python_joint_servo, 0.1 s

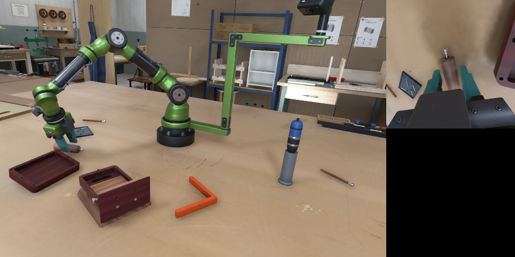R joints 50 46 26 88 -60 85 -138, 331 -273 37, -36 -9 -93, 90 22 -37, 39. Camera 928 512 450, -85 -39 -35, -44 90 5
arm.servo_j([0.868, 0.805, 0.461, 1.538, -1.040, 1.482, -2.404])
arm.gripper.move(0.039)

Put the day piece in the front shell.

arm.servo_j([0.876, 0.817, 0.457, 1.561, -1.038, 1.442, -2.378])
